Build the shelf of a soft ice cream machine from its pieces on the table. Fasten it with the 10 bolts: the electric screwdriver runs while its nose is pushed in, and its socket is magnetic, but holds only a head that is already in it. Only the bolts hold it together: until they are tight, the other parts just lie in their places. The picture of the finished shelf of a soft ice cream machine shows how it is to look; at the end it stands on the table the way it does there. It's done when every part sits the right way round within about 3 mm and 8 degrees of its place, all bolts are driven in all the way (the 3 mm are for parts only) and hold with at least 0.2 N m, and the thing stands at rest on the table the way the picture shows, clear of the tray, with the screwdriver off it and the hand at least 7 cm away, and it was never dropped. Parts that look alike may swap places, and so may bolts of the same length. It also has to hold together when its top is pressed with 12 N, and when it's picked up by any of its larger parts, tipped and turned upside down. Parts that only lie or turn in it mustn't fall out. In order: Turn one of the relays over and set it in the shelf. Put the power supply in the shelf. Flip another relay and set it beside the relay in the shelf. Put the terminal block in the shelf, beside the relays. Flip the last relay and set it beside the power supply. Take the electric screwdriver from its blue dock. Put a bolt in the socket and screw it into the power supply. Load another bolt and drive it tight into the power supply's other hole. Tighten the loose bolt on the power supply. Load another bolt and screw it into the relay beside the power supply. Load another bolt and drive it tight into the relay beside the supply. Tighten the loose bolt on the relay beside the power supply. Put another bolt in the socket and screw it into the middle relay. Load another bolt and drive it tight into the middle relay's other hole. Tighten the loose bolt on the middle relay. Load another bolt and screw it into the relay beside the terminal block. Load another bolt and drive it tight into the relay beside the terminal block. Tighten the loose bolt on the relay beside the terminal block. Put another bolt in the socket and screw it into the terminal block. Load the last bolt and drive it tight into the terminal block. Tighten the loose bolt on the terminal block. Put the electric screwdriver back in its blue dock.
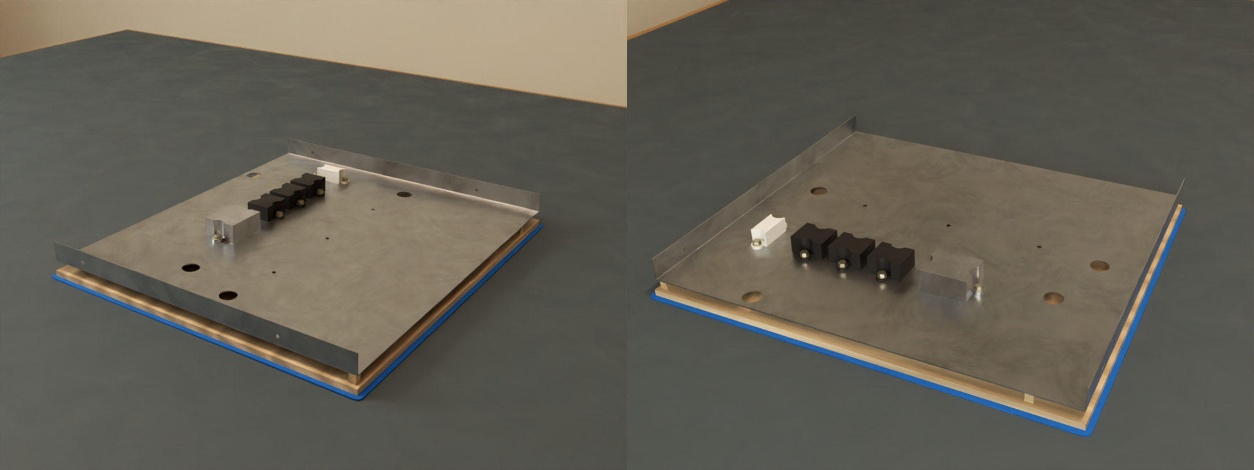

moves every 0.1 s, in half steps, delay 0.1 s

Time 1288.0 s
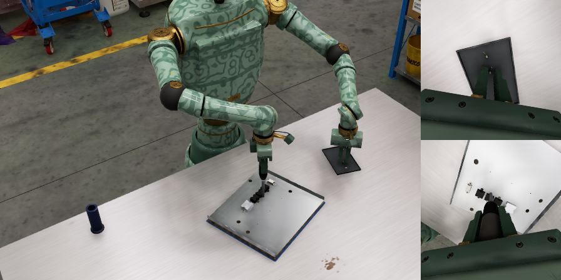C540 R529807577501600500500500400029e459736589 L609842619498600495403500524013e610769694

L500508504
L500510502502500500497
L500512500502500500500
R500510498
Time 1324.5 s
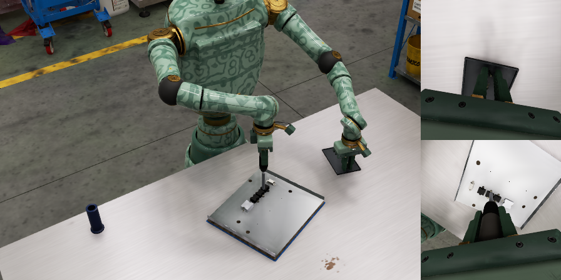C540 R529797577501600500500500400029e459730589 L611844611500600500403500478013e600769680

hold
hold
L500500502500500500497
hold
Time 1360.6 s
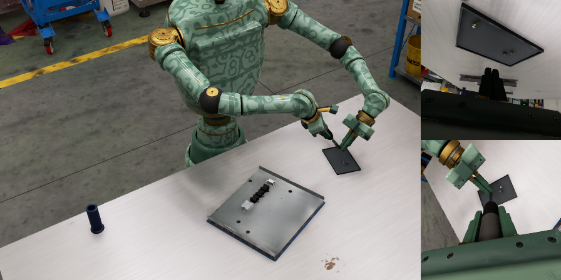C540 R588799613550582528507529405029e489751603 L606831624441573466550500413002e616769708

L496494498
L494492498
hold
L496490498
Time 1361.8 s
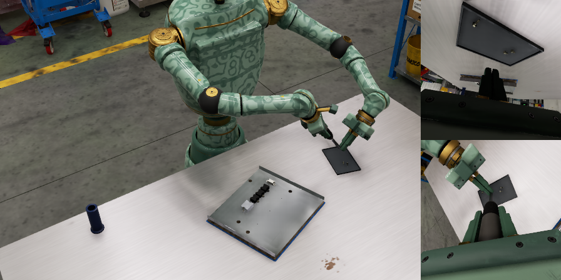C540 R588799613550582529507529405029e488751603 L606831624441573466550500413002e616769708

hold
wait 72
L498500500500500500515
L498500500500500500508
hold
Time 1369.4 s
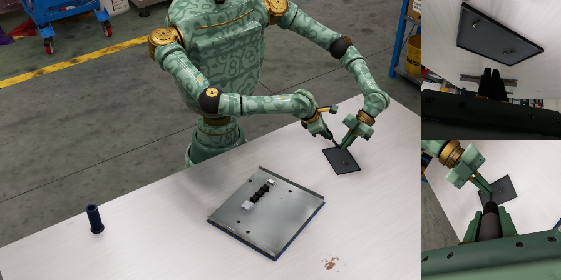C540 R588799613550582529507529405029e488752603 L606831624441573466550500413016e616769708

hold
R498496500 L500500502
R492488497 L506510504
R483480491500500502500 L513520511500502494500
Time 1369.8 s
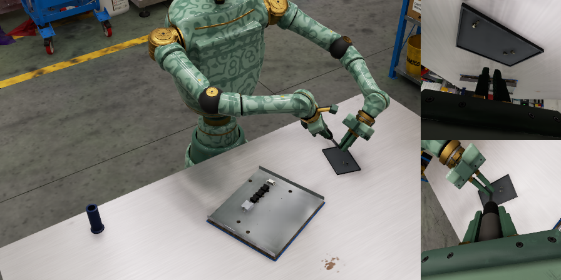C540 R588799613550582529507529405029e488751603 L606831624441573466550500413009e616769708

R459480479495500508500 L517518523506512472500
R436486466491500515500 L518510537511524451500
R423492457487500521500 L515500541514532439500
R417494452486500525500 L515496543518536437500
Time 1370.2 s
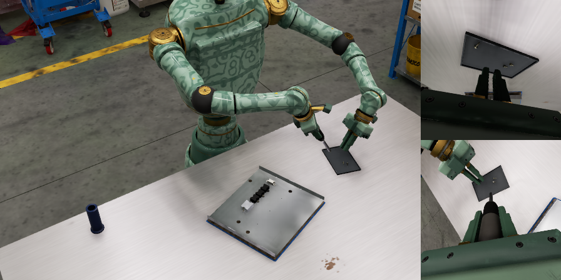C540 R577796607543587525505525403029e483747599 L610835630458588477537493407009e618766710

R413496452486500525500 L517498543522536439500
R411496450484500525500 L515504541524534445500
R407494448484500527500 L510514527518522463500
R407492448486500527500 L505522512511510483500
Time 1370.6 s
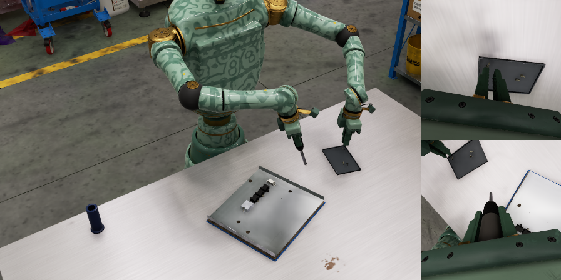C540 R558795597525596514501514401029e473739593 L614836639495600497510497401009e621758710

R409492444486500525500 L502516504
R413494444486500525500
R427508457489500521500
R446524470491500517500 L498498502
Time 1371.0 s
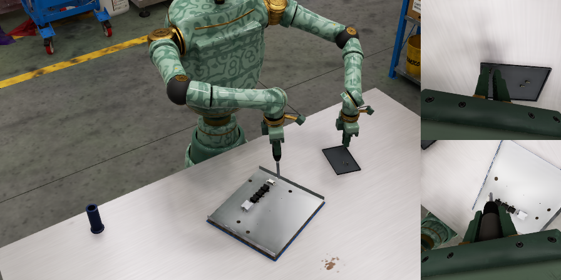C540 R539795585507600504499504400029e465731590 L614838639500600500507500400009e620758707

R471528484493500510500
R490524495
R498514502
hold
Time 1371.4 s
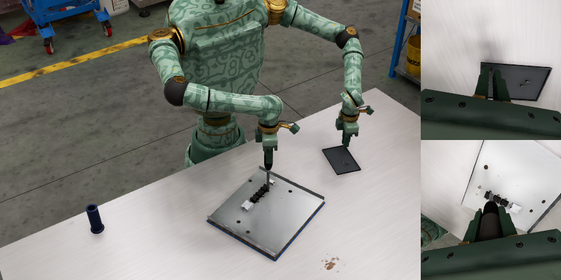C540 R534801582501600501499501400029e463731590 L614838639500600500508500400009e621758707

hold
hold
hold
hold
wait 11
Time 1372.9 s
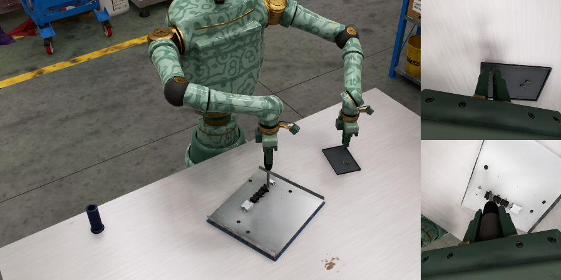C540 R534801582501600501499501400029e463732590 L614838639500600500508500400009e621758707

hold
hold
hold
hold
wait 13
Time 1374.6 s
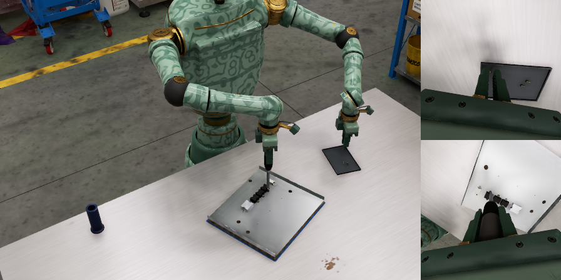C540 R534801582501600501499501400029e463732590 L614838639500600500508500400009e621758707

hold
hold
hold
hold
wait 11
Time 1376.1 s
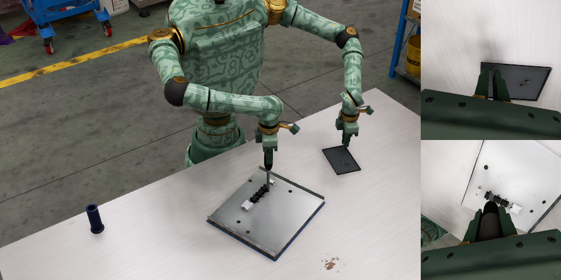C540 R534801582501600501499501400029e463732590 L614838639500600500508500400009e621758707

hold
hold
hold
hold
hold
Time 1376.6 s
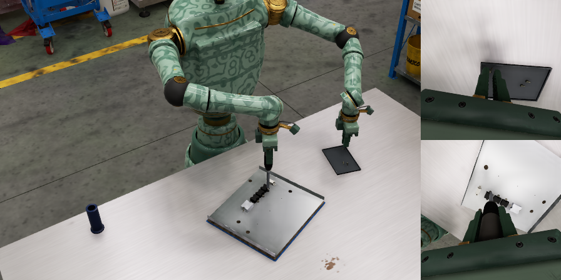C540 R534801582501600501499501400029e463732590 L614838639500600500508500400009e621758707

hold
R500502502
R500504502
R500506502
R500506502
